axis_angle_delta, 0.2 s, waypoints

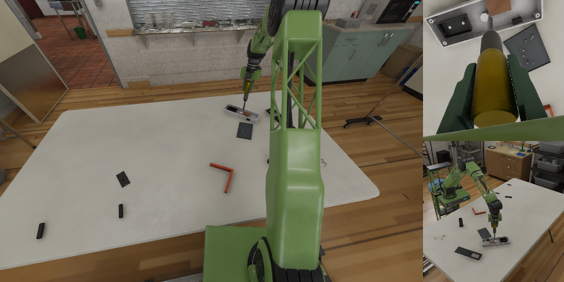R 948 3 199, -13 8 -99, -51 -86 0, 34. Base. Head 2 48. Camera 19 197 747, 67 2 -74, 3 -100 0

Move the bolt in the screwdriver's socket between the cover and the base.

position: 0.0 0.0 0.1; gripper: 0.0
base: 0.0 0.0 0.0
